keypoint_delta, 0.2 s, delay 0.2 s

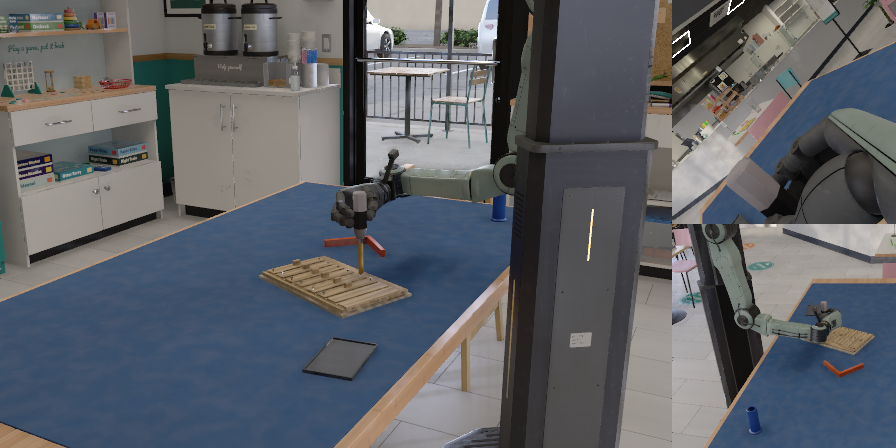R 52 471 1679, 11 18 -98, -99 4 -11, 23, tips 18 35 148, 30 77 150, 7 78 149, -14 52 67. Base. Camera 637, 0 28 96, 100 1 0

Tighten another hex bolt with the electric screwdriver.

R501504500484501498515500501t505539484i498480493m500481492r500500500 B500500500
